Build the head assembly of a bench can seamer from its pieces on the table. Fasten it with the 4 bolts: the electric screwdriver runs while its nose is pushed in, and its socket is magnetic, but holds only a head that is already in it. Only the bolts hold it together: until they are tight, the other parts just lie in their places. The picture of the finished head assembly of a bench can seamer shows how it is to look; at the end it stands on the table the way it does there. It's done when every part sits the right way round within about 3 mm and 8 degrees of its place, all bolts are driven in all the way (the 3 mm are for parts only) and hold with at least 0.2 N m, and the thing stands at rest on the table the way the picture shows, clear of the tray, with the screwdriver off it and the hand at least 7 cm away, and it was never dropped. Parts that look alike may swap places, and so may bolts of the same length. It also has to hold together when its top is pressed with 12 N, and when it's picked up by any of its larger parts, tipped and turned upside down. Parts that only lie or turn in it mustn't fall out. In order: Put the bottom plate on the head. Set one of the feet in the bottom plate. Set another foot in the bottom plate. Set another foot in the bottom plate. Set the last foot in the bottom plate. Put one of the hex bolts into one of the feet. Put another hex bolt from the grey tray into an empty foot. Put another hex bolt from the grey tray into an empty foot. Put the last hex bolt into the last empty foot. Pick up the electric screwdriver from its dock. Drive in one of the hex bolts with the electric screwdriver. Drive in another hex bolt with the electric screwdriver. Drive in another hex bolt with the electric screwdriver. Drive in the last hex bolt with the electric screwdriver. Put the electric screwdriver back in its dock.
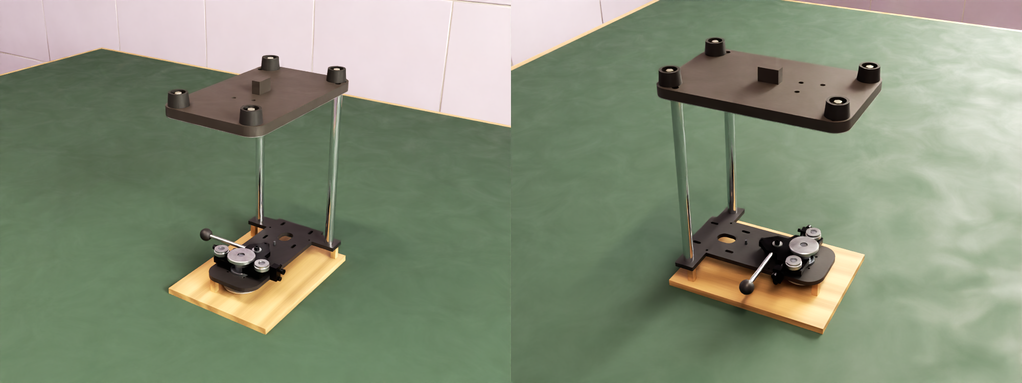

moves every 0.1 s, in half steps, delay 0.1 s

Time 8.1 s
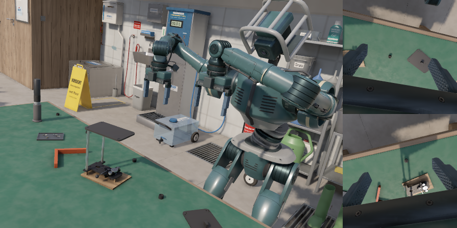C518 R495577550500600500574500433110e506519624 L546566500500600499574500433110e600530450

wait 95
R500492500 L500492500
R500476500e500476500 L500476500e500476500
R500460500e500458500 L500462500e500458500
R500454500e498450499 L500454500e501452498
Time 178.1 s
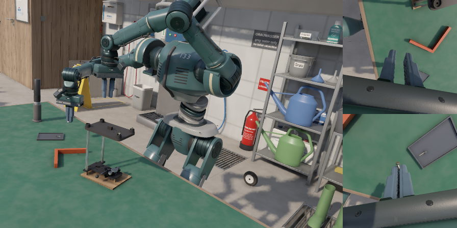C518 R401619564499600499400499506003e411564639 L447576537500600499415499447016e508489509

R551472472474448496500
R554470469467452492500
R557468466460458487500
R560466465457464484500
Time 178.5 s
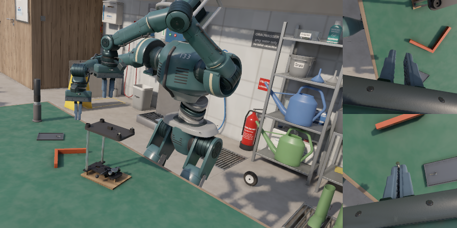C518 R413612557507597478405500468003e412560644 L447576537500600499415499447016e508489509

R560466465452472478500
R557464466449480475500
R552462468448486473500
R550460470448492471500
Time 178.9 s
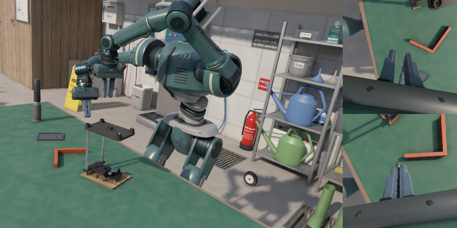C518 R426604550529581449414499450003e415555652 L447576537500600499415499447016e508489509

R550460470447496468500
R548460469448498466500
R545460470449498469500
R543460470449498469500e512538502
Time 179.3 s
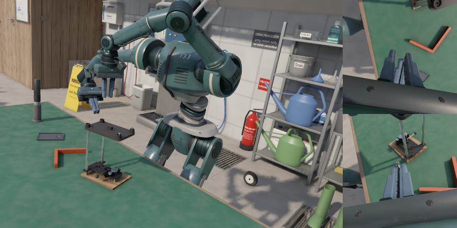C518 R437595544546548425415500447003e418551658 L447576537500600499415499447016e508489509

R540462473452498472500
R535464477459500476500
R526470483470500482500
R519474485479498487500
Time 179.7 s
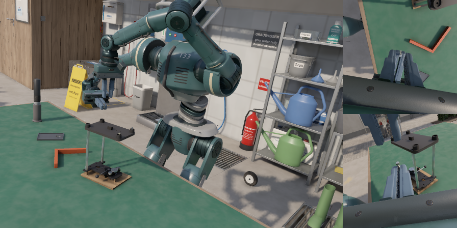C518 R445587539553512416415499447003e421561658 L447576537500600499415499447016e508489509

R513480485486498491500
R509486486491500495500
R506490489495500496500
R507494492
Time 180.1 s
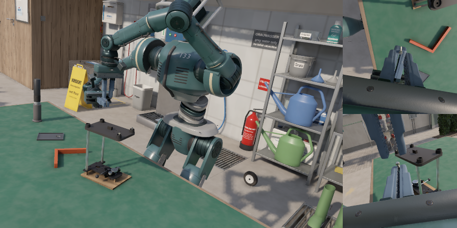C518 R447583536553501415415499447003e424569656 L447576537500600499415499447016e508489509

R504498495498500499500
hold
hold
hold
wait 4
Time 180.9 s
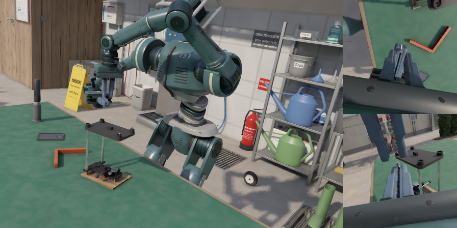C518 R448583535554500416416499446003e424571655 L447576537500600499415499447016e508489509

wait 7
L498504499
L498510499
L498512499
L500512500
L499510502
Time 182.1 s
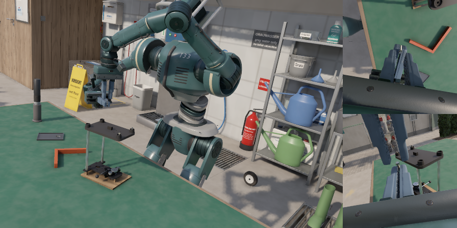C518 R448583535554500416416499446003e424571655 L446577537500600499415499447016e508490509

L499510502
hold
L500504500
L500504500
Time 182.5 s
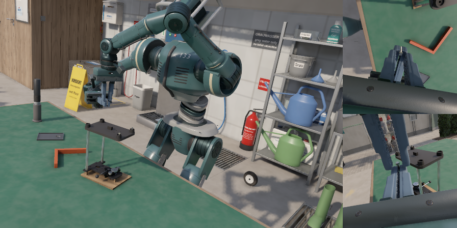C518 R448583535554500416416499446003e424571655 L446579537500600499415499447016e507490510

hold
hold
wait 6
L500500500500500500484
hold
